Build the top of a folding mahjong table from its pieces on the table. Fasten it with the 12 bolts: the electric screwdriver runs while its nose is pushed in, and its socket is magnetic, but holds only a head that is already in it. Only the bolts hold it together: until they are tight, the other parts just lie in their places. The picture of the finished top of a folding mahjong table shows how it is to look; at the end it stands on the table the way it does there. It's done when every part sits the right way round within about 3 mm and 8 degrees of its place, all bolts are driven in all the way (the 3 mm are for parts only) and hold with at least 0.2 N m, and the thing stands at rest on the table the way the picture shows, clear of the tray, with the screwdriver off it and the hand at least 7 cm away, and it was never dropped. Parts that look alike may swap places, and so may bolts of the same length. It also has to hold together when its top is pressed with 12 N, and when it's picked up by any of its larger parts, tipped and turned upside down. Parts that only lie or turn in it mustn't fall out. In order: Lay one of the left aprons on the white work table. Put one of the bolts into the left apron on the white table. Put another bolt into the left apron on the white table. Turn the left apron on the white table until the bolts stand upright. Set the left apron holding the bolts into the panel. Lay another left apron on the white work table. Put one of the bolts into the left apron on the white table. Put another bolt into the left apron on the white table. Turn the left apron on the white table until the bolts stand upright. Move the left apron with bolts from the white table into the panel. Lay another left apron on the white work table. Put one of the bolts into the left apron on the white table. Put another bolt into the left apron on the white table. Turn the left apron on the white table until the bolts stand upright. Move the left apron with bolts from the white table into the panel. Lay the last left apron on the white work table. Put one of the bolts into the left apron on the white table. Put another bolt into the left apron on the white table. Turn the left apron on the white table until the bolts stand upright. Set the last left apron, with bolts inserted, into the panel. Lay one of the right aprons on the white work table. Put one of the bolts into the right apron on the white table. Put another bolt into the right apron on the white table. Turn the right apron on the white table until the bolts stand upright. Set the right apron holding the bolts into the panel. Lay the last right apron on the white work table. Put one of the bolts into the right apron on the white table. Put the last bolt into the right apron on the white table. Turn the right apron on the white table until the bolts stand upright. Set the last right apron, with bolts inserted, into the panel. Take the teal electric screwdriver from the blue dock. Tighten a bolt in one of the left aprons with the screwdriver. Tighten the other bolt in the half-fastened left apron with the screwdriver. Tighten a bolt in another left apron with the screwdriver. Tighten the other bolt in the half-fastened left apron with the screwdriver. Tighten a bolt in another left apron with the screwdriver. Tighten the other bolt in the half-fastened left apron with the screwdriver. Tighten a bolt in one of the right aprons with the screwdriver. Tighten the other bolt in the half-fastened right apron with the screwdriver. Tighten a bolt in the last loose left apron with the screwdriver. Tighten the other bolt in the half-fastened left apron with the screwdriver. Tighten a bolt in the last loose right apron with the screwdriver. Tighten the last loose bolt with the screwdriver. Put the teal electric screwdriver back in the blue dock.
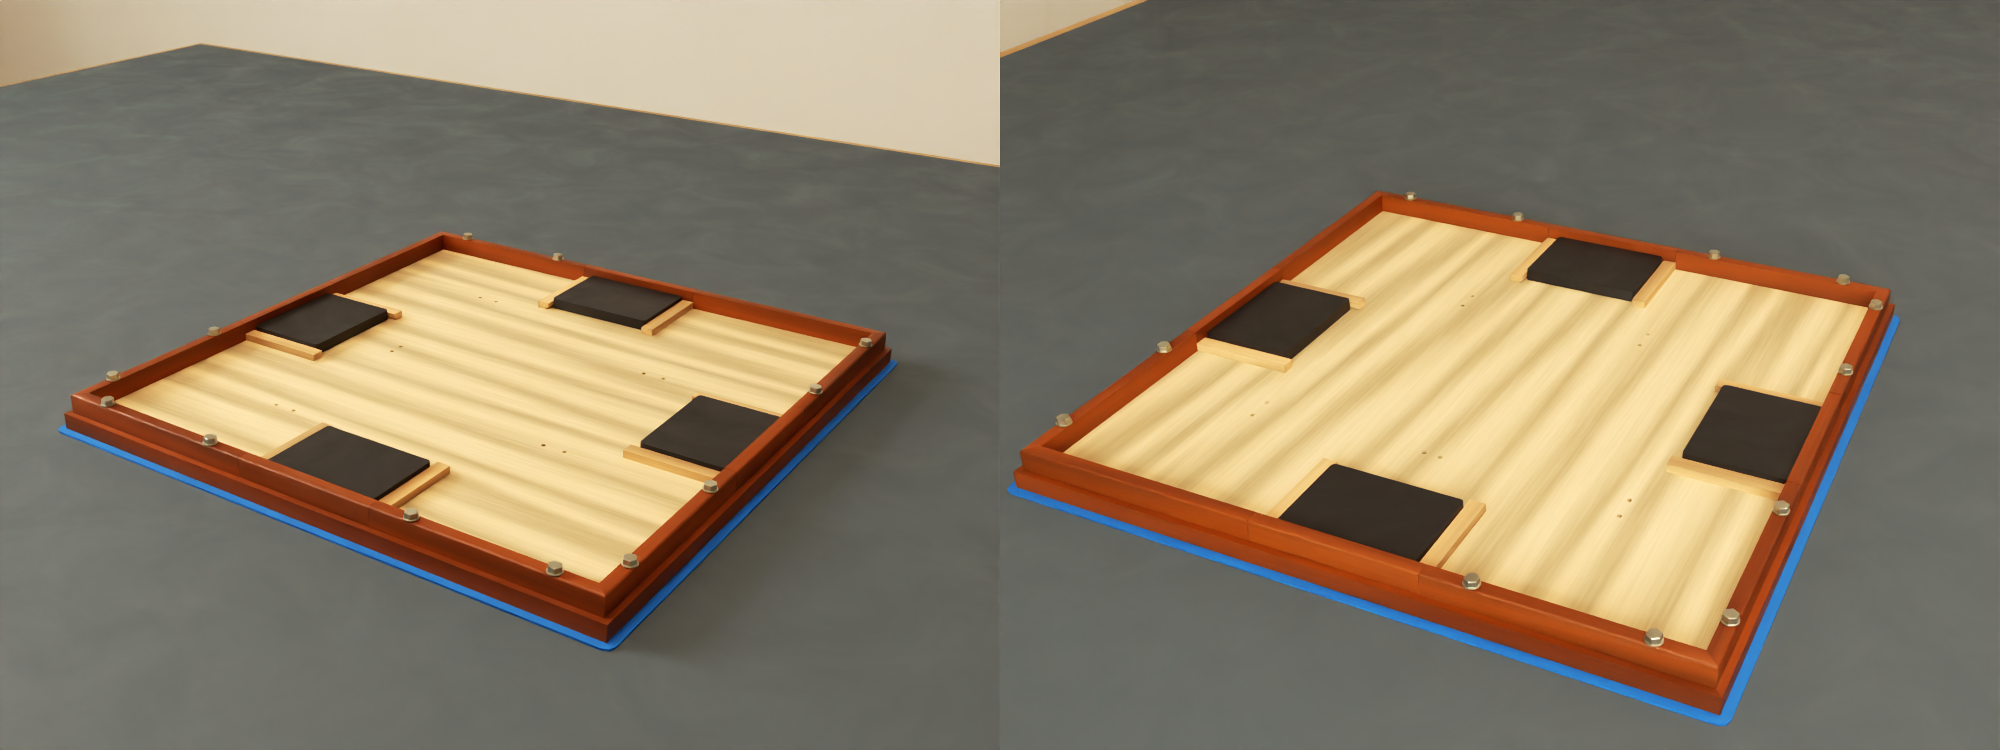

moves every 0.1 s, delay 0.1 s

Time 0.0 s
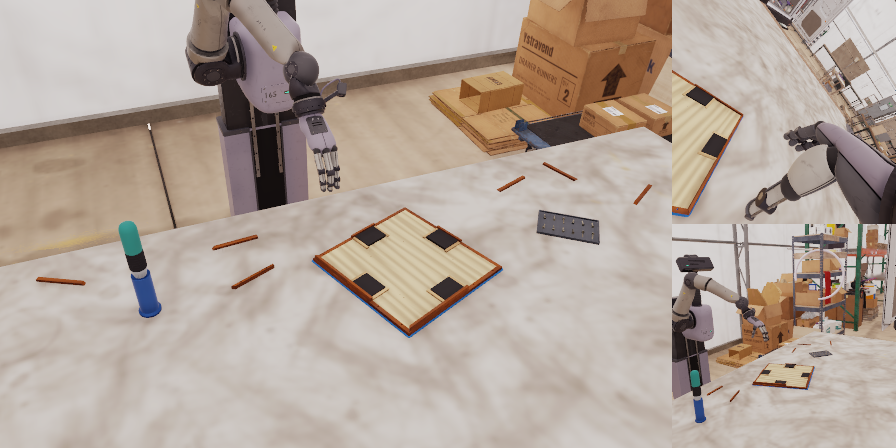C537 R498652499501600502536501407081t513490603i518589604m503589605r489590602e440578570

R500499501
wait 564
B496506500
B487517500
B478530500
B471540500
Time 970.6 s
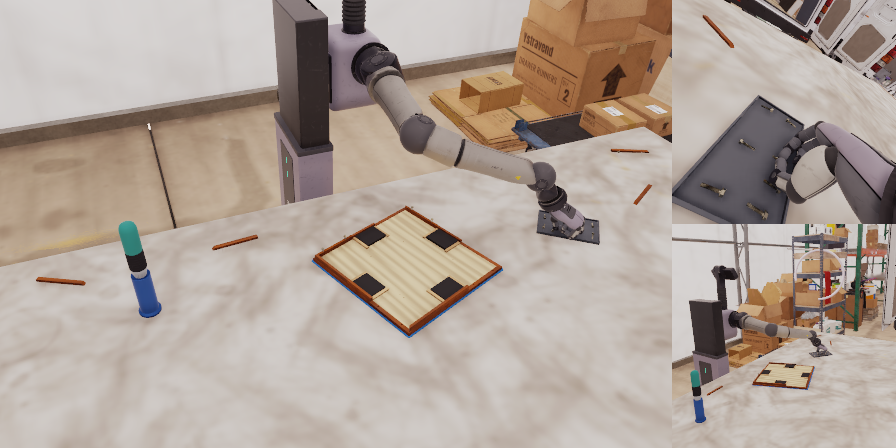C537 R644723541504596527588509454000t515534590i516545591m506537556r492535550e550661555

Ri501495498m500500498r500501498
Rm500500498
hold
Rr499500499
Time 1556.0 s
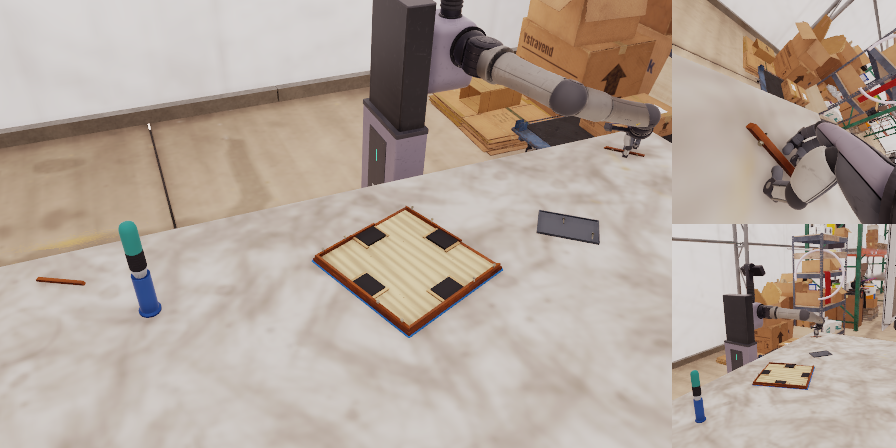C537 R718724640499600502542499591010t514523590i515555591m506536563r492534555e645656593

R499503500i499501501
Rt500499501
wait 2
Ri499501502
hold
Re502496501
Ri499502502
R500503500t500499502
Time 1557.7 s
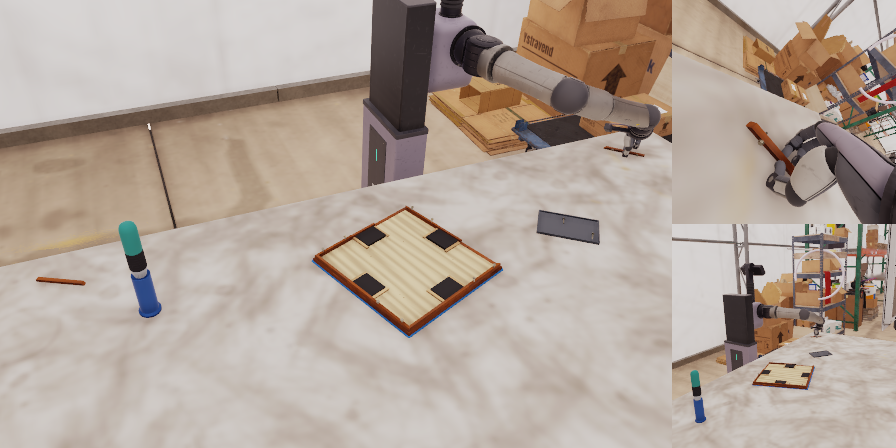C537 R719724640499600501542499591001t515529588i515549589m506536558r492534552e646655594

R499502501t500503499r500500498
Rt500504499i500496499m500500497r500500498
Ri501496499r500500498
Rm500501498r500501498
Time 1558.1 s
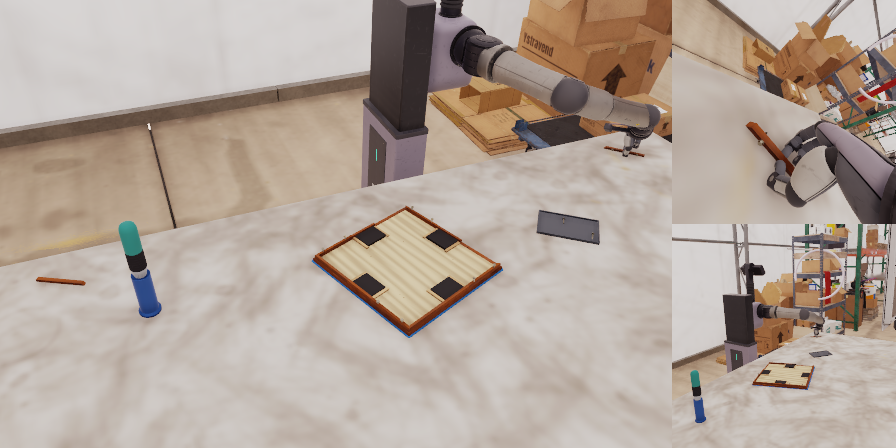C537 R719724640499600502542499591000t515530589i515549590m506536555r492534549e646655594

hold
Rt500505499i500496499
Rm500501499r500501499
hold
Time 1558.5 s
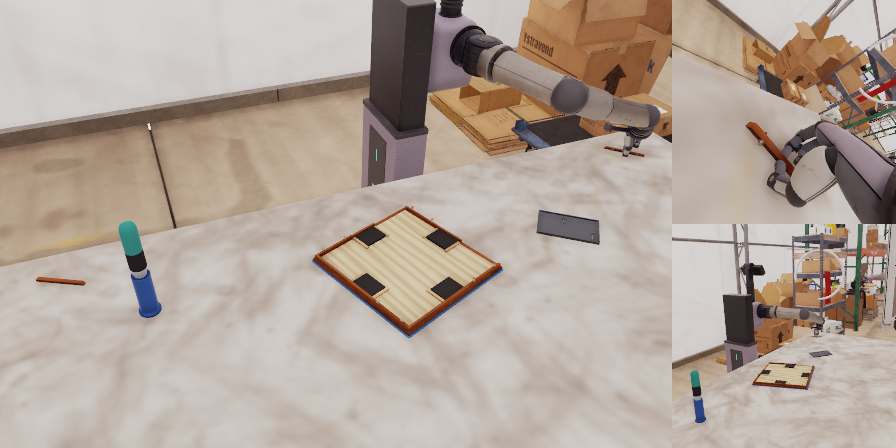C537 R719724640499600502542499591000t514530589i515549590m506537553r492535547e646655594

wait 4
R499501500
R499499500
R499495500t501504498
R499492500t501505498i501494498
R498489501500497500500
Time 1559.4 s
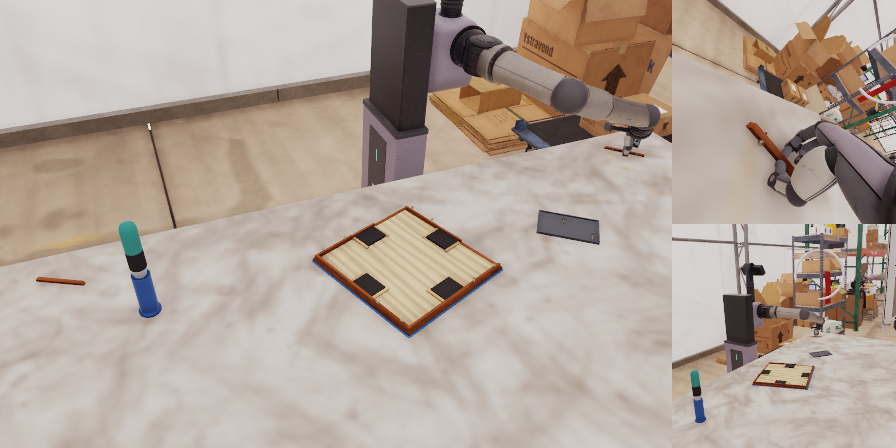C537 R719724640499600501542499591000t515531589i515549591m506538553r492536547e645654594

R497490503500493500500
R497493505500486500500
R496496507500481500500
R496499507500478500500
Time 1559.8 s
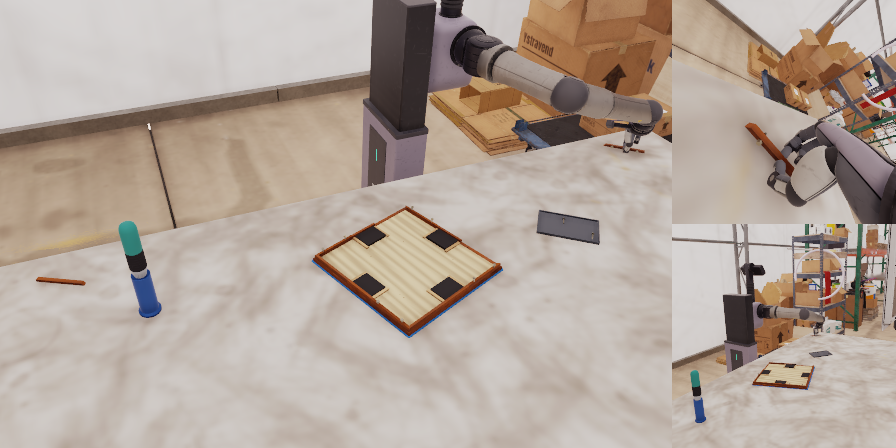C537 R718721641499600501535499594000t515531589i515548591m506538553r492536547e646654594

R495499508500477500500
R495499508500477500500
R495499508500477500500
R495499508500477500500
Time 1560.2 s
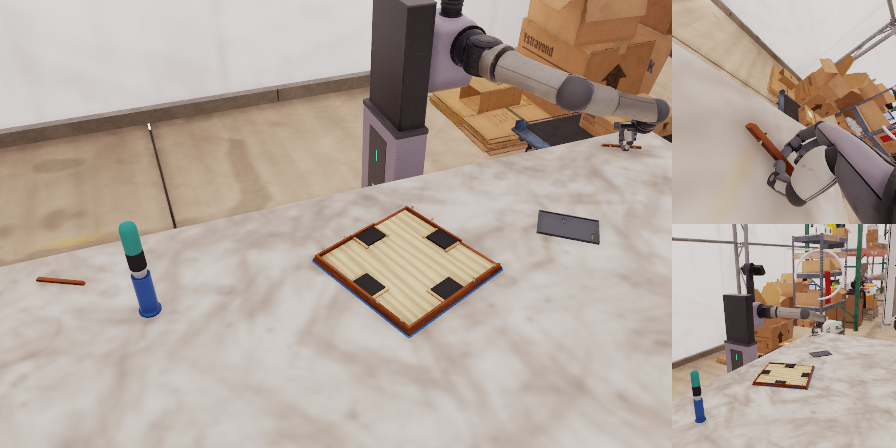C537 R716721643499600501509499600000t515531589i515548591m506538553r492536547e650654597

R495499507500477500500
R495499508500477500500
R494499508500477500500i501494497
R494500508499477500500
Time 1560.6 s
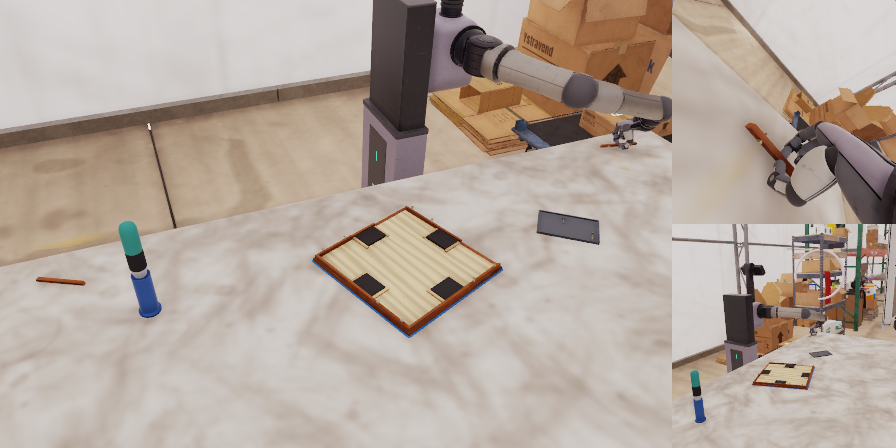C537 R715721646499600502478498598000t515531589i515548591m506538553r492536547e656655603

R494500507499477500500
R494499508499477500500
R494499508500478500500
R493499508500477500500
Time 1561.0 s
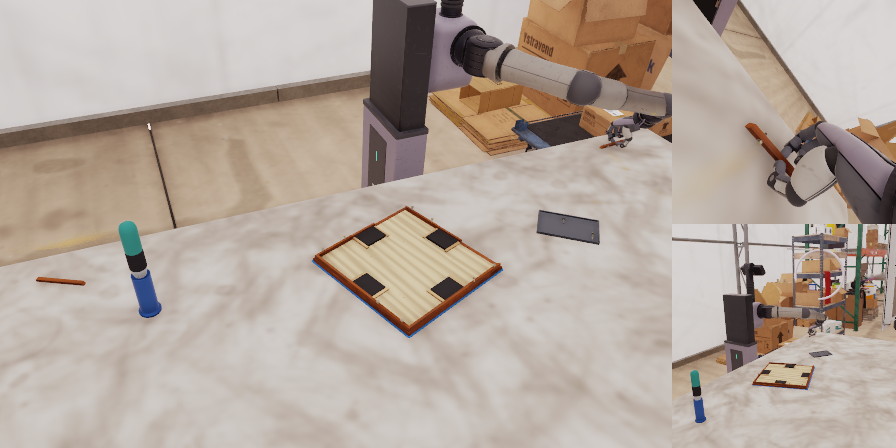C537 R713721648499600501455499589000t515531589i515548591m506538553r492536547e659655607

R493499508500477500500e509505514
R493499508500477500500
R493499508500477500500
R494499507500477500500
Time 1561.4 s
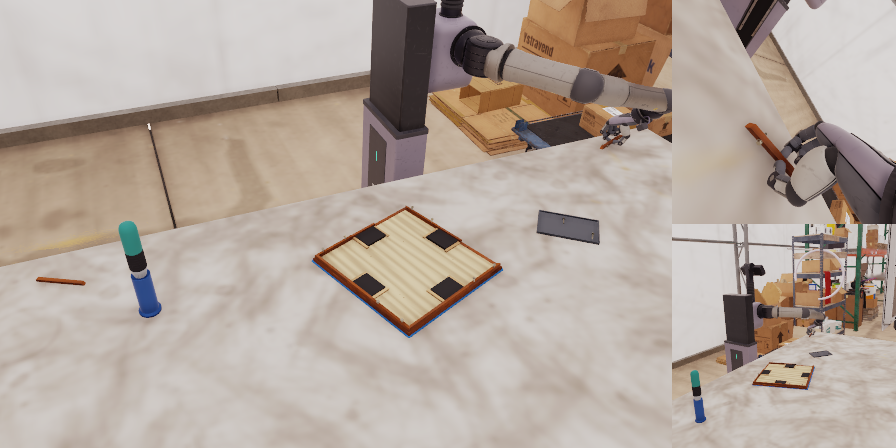C537 R710721651499600501430499571000t515531589i515548591m506538553r492536547e662656613

R495499508500477500500
R495499507499477500500
R496499507499477500500t501505499
R496499507500477500500
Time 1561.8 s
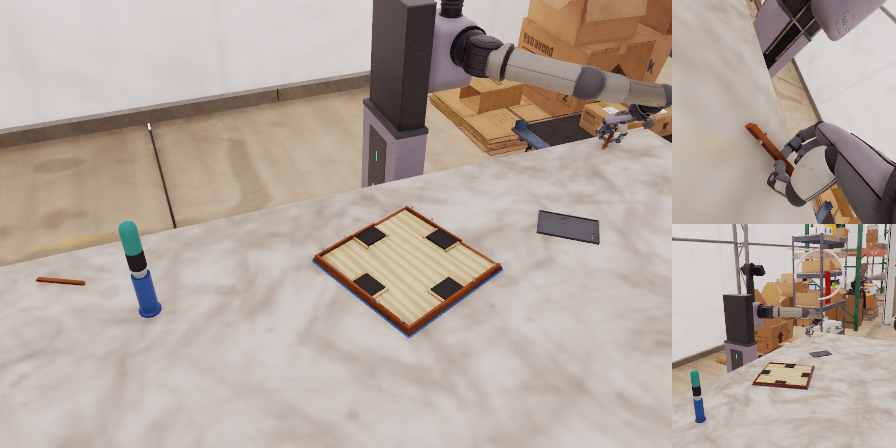C537 R709721653499600501413499549000t515531589i515548591m506538553r492536547e665656619

R496499508500477500500
R496499508500477500500
R496499508500477500500
R496499507500477500500
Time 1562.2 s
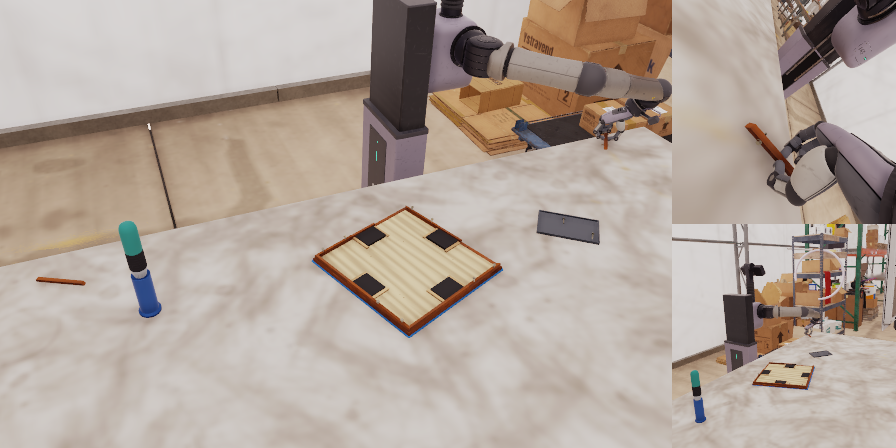C537 R707721656499600501403499523000t515530590i515548591m506538553r492536547e667656624

R496499507500478500500
R497500506500481500500
R497502505500485500500
R498505503500491500500
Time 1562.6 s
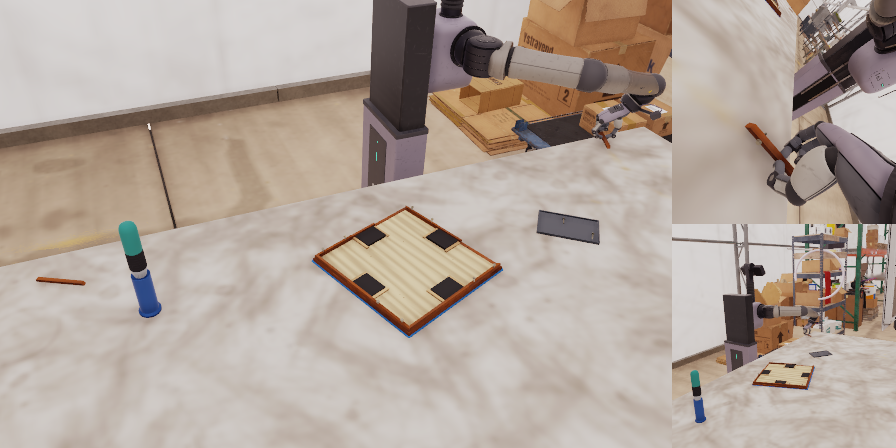C537 R706721658499600501400499500000t515530590i515548591m506538553r492536547e668655627

R498506502e500506502
R499505501
hold
R499501500
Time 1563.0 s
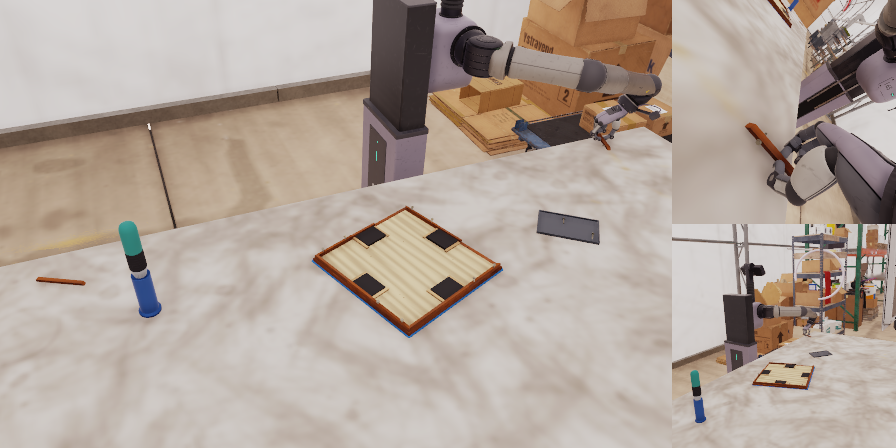C537 R706723658499600501400499492000t515530590i515548591m506538553r492536547e669657629

Rt500504498i501495497
Rt500502499i500498499
Rt500499500i500501500
Rt500498500i500502500
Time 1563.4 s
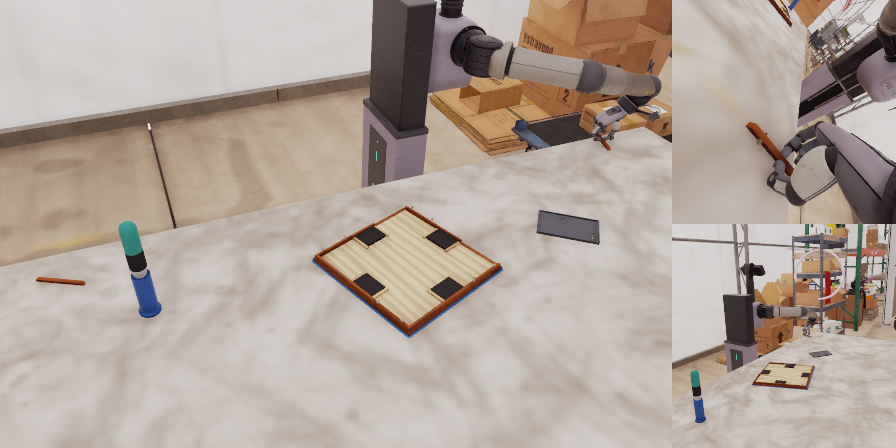C537 R706723658499600501400499492001t515530590i515548591m506538553r492536547e669657628

Rt500497500i499503500
Rt500498500
Rt500498500i499503500
Rt500496500i499505500m500499504r500499503
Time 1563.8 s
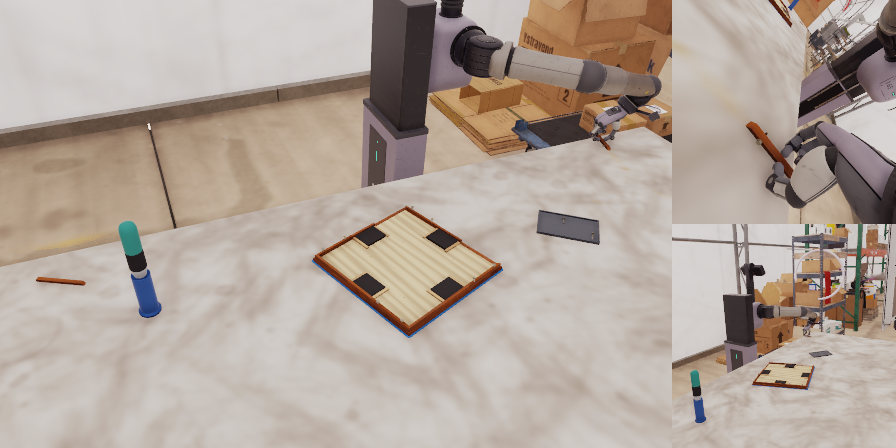C537 R706723658499600501400499493005t515527590i515551591m506538553r492536547e669657628

Rm500500505r500498505
Rm500500505r500498505
R499498501m500500505r500499505
R499495501i500500501m500499504r500500504
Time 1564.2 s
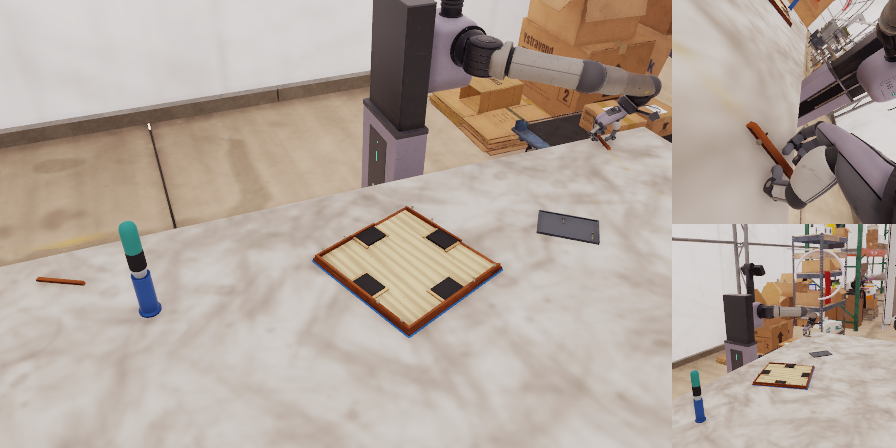C537 R706723658499600501400499493011t515524590i514556591m506538558r492534552e669657628

R499491502m500499504
R499489509
R498489518
R498492528
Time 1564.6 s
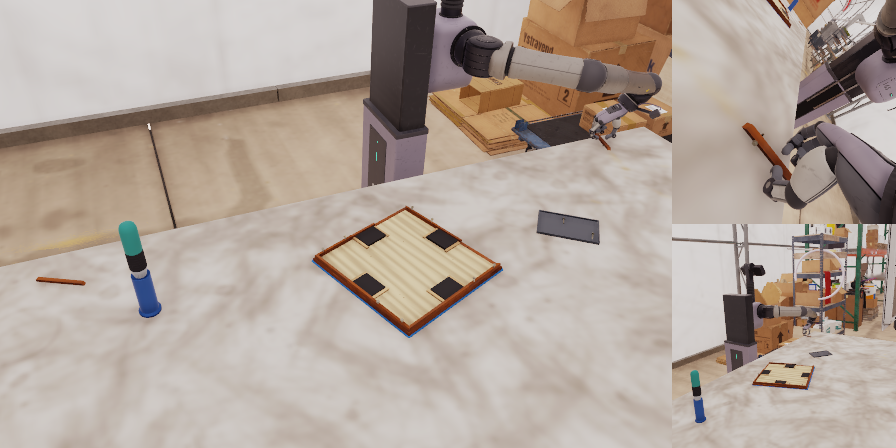C537 R706721659499600501400499492010t515523590i514556592m506536562r492534555e669656628

R497495533
R497498532
R497499528
R498499521
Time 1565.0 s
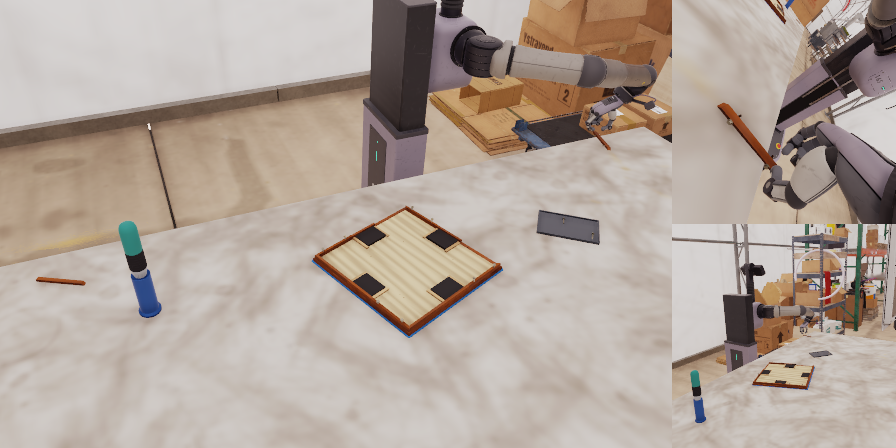C537 R705719669499600501400499492010t515523590i514556592m506536562r492534555e670655634

R498499514
R499499508500500499500
hold
hold
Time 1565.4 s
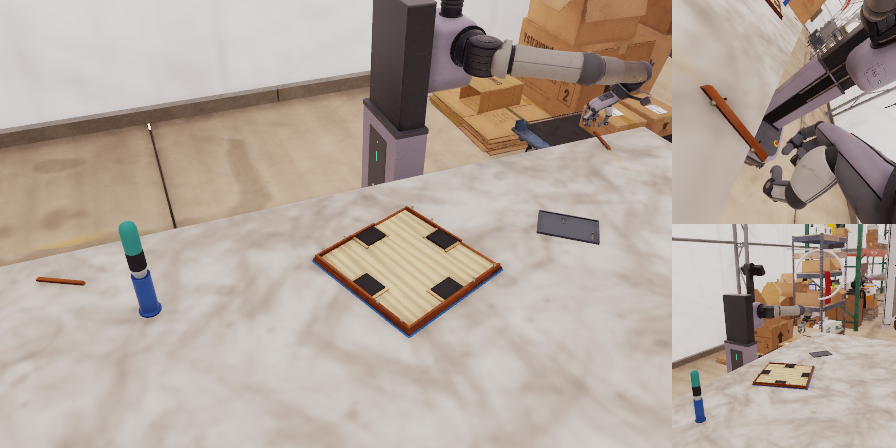C537 R705719675499600501400499493010t515523590i514556592m506536562r492534555e671656638

R499499500
hold
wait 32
R499500498
R500502493500502500500
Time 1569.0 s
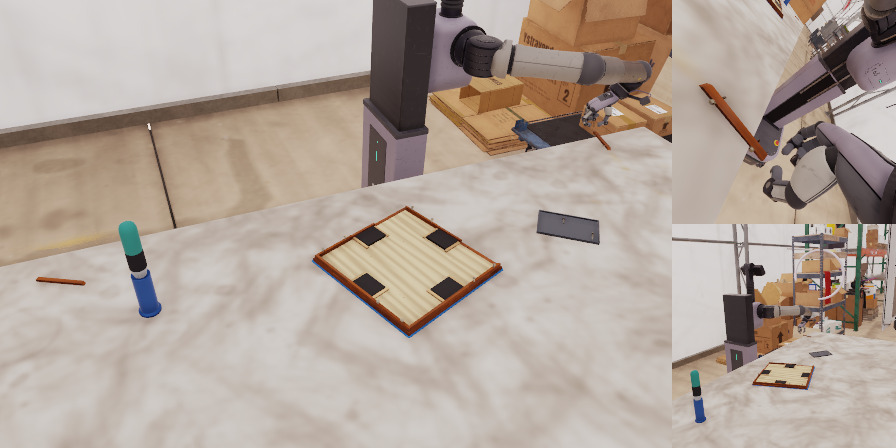C537 R705719675499600501400499492010t515523590i514556592m506536562r492534555e671655638

R501506489500504500500
R502509487500504500500
R502511489500504500500
R501510493
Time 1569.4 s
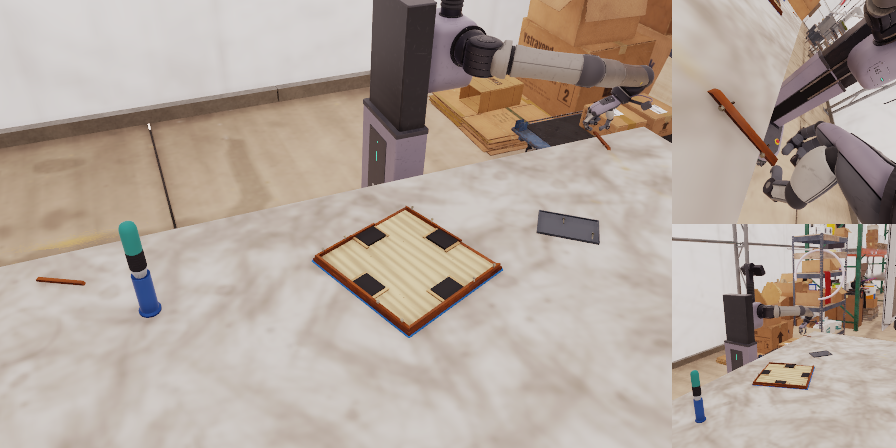C537 R705722671499600501400499496010t515523590i514556592m506536562r492534555e671656636

R500508497
hold
R499502501
hold
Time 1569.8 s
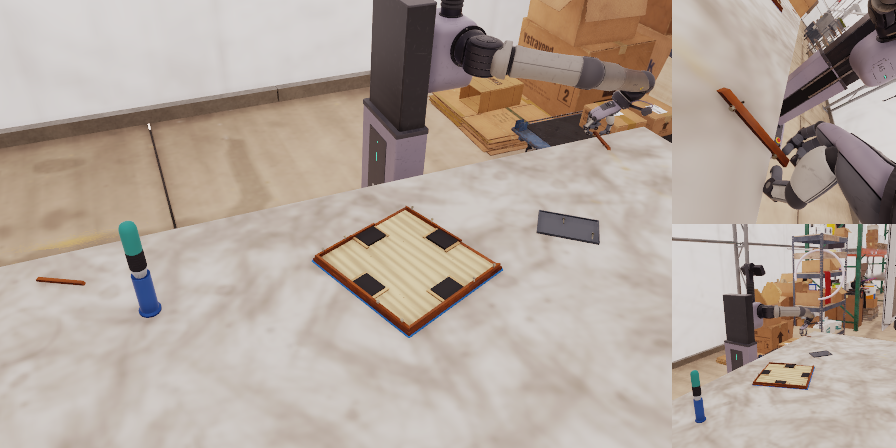C537 R706725670499600501400499498010t515523590i514556592m506536562r492534555e670658636

Rt500501500i500499499
Rt500504499i501496498m500500499
Rt500507498i501493497m500500497r500500498
Rt501509496i502491496
Rt501508497m500500497r500500497
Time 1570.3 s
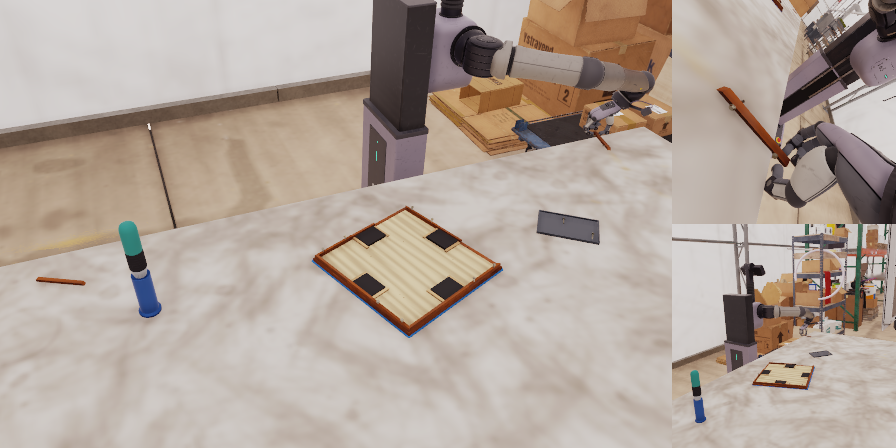C537 R706725670499600501400499498003t515528589i515550590m506536560r492534554e670658636

Ri501495499m500500497
Rr500500498
Rt500505498i500494498m500500497r500500498
Rt501506498i501493497r500500498
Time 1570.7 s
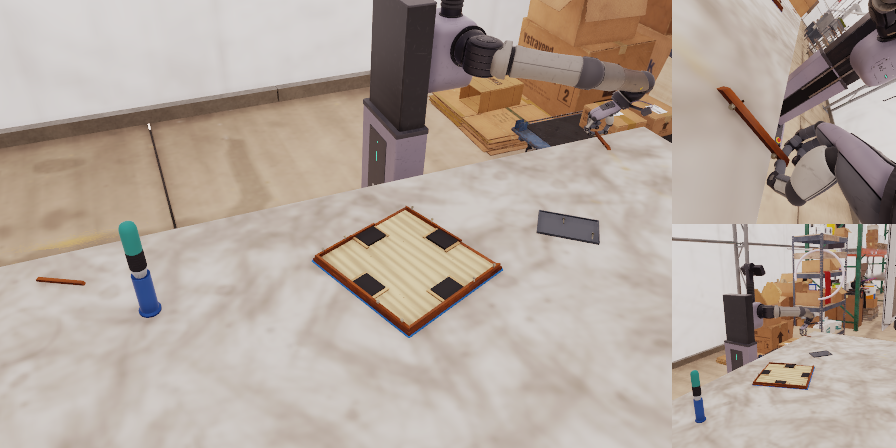C537 R706725670499600501400499498000t515531588i516549590m506536557r492534552e670658636

Rt500507498i501492497m500500497r500500498
Rr500500498
Rt501508497r500501498
Ri501492496m500501499
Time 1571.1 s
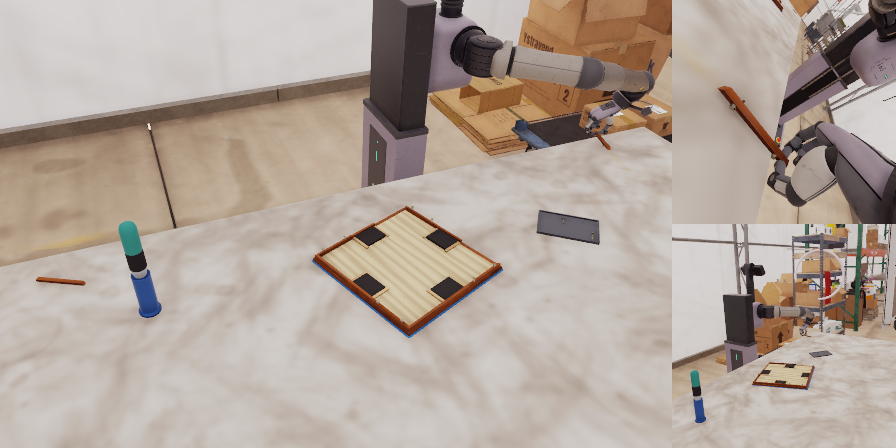C537 R706725670499600501400499498000t514531589i515548591m506537554r492534549e671658636

hold
Rm500501499r500501499
hold
R499497500500500498500
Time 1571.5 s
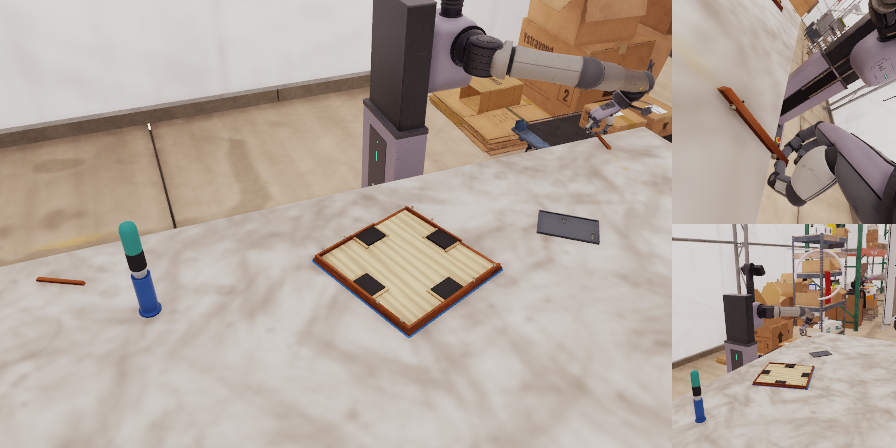C537 R706725670499600501400499498000t515531589i515548591m506538553r492535548e671658636

R500495500499500496500r499501499e498499492
R500495500499501490500
R499496501499501485500i502491495
R499496501500502480500
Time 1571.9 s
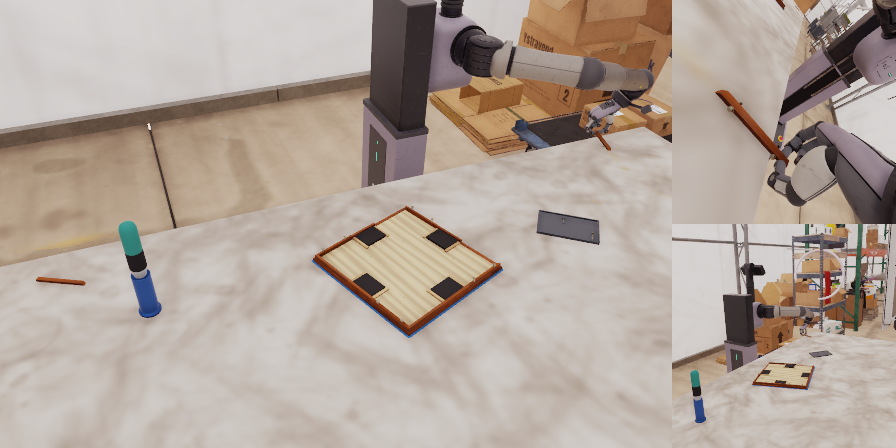C537 R706724670504600500400504498000t515531589i515548591m506538553r491536547e670657634

R498496501500502478500
R499497500500502477500
R499497500500502476500
R499498500500502476500
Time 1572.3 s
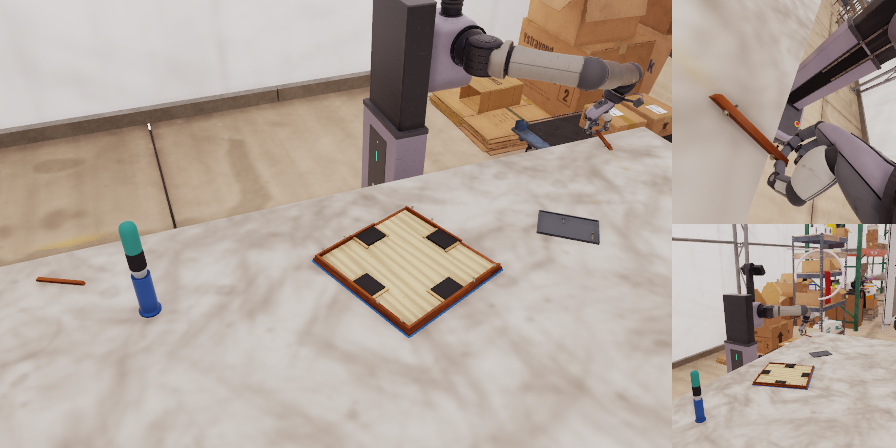C537 R707723670532595499405532500000t515531590i516548591m506538553r491536546e666652621

R499497501500503476500
R499498501499503477500
R499498501499503477500e490499483
R499498501499502477500
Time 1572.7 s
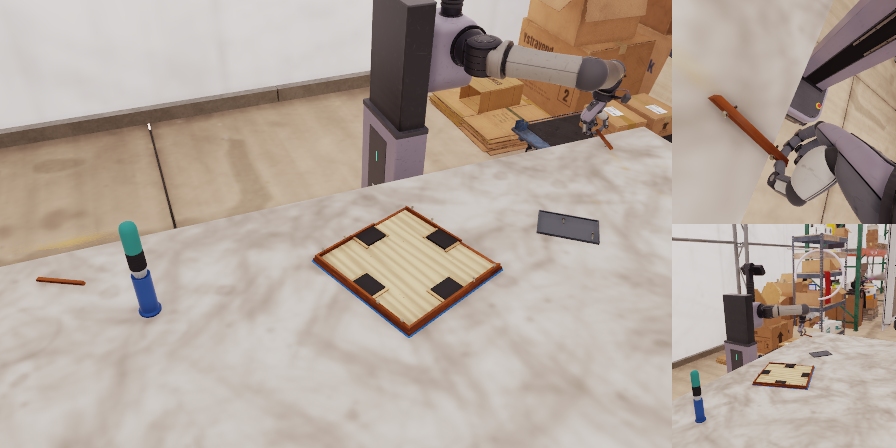C537 R708722670554584498416555503000t515531590i516548591m506538553r491536546e664650615

R499498501499502477500
R499497501498502477500
R499498501498502477500
R499499500498502476500
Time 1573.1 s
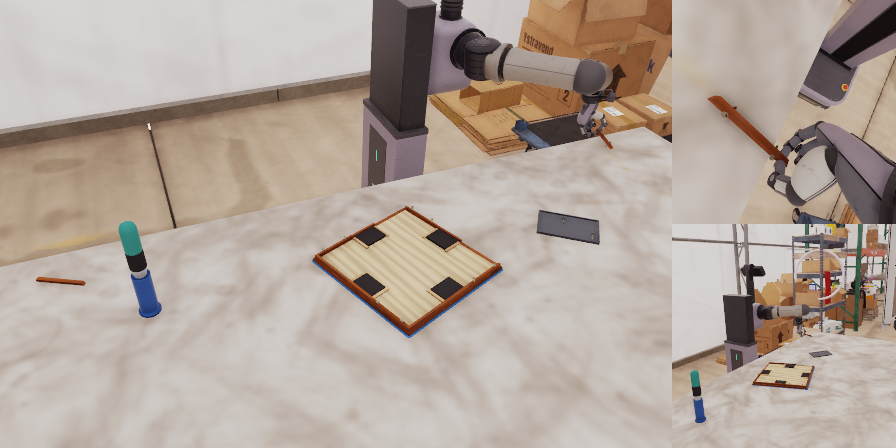C537 R709721670578563495437578504000t515531590i516548591m506538553r491536546e661650611

R499500500498502476500e498508497
R499500500497502477500
R499500501497502477500
R499499501497502477500
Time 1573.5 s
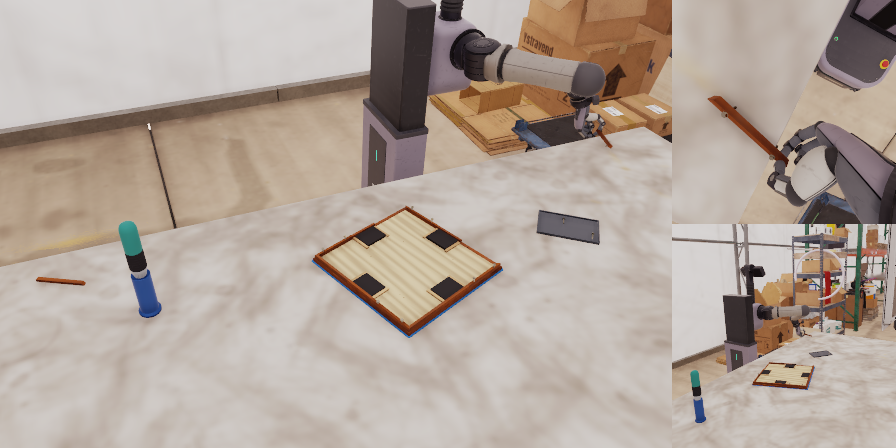C537 R709721669590542491458591504000t515531590i516548591m506538553r491536546e660651610

R499500501498502477500
R500499501498502480500
R500499501499502483500e503511506
R500499501499501488500
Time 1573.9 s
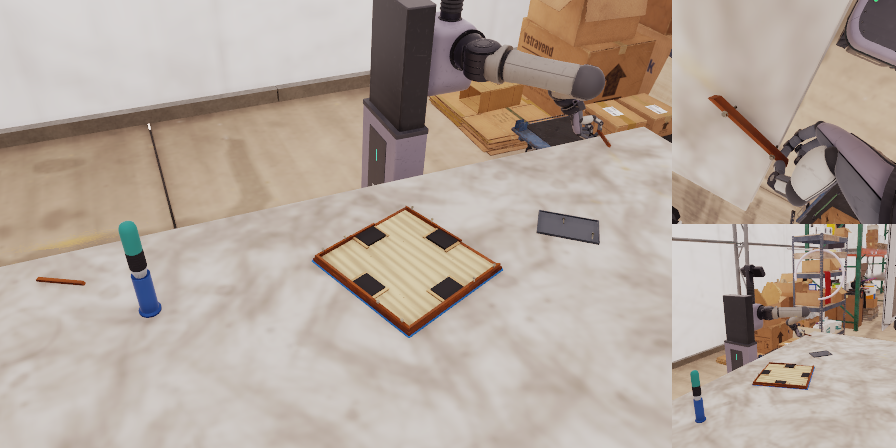C537 R710720669598514488486599502000t515531590i516548591m506538553r491536546e662655613

R499500500499501492500
hold
hold
hold
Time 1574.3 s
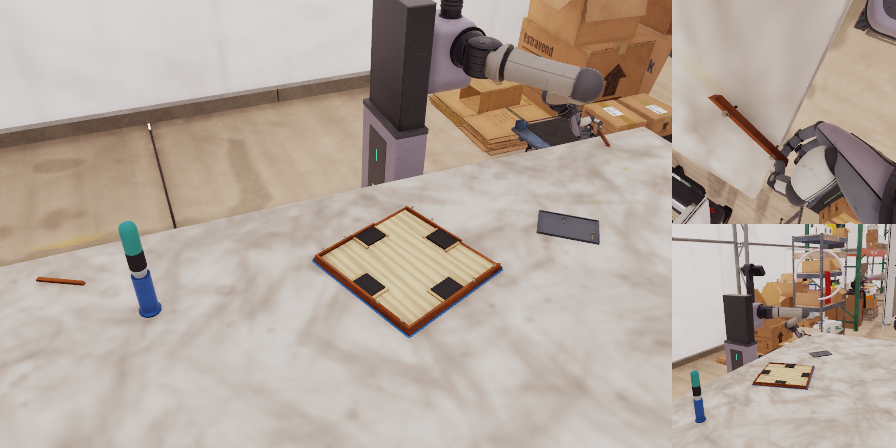C537 R710720669599505486495600501000t515531590i516548591m506538553r491536546e663657614

hold
R500499501t502508497
hold
hold
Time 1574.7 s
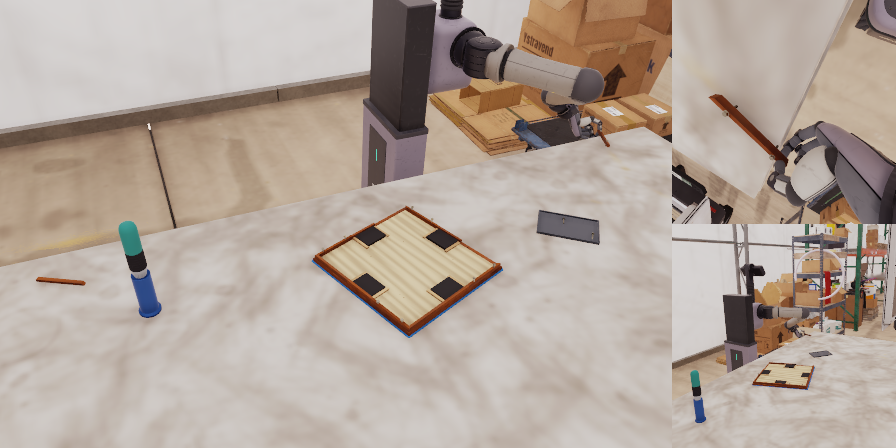C537 R710720669599505486495600501000t515530590i516547591m506538553r491536546e663657614

hold
Rt501509496
hold
hold
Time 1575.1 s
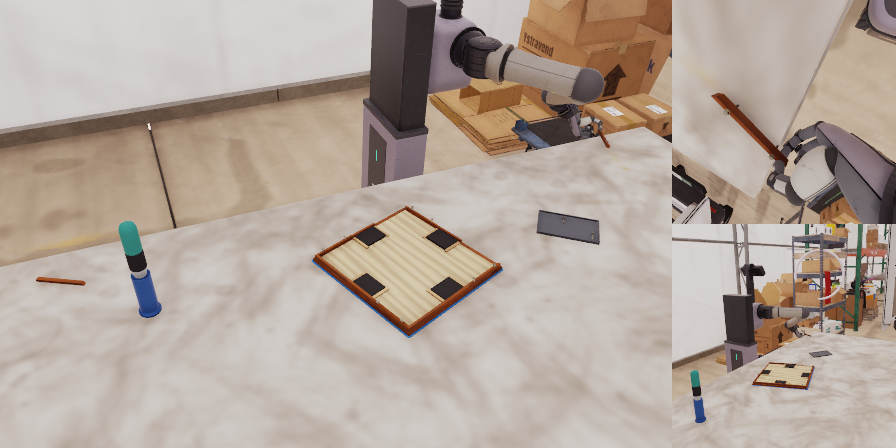C537 R710719669599505486495600501000t515530590i516547591m506538553r491536546e663657614

hold
hold
hold
hold
hold
